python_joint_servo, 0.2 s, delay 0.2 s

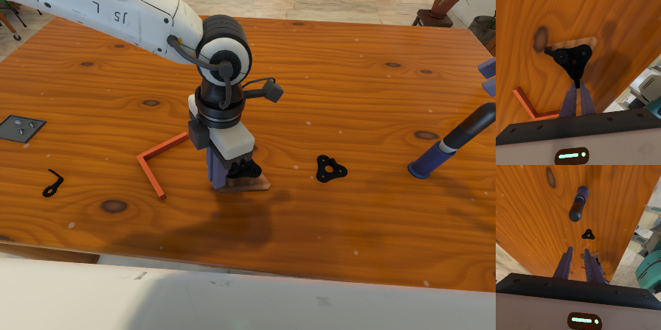R joints 133 76 -110 99 -56 87 -49, 435 -322 260, 19 46 -87, -96 27 -6, 28. L joints 116 16 -122 108 -66 70 24, 363 83 53, -10 13 -99, -81 -59 1, 10. Torso joints 258. Base. Head 4 57. Camera 140 5 454, 54 4 -84, 6 -100 0
right.servo_j([2.317, 1.330, -1.922, 1.736, -0.977, 1.522, -0.850])
right.gripper.move(0.028)
left.servo_j([2.029, 0.275, -2.123, 1.888, -1.147, 1.215, 0.425])
left.gripper.move(0.010)
torso.move(0.258)
base.move(0.000, 0.000, 0.000)
head.move(0.064, 0.994)

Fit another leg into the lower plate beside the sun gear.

left.servo_j([2.045, 0.335, -2.137, 1.973, -1.215, 1.130, 0.472])
left.gripper.move(0.000)
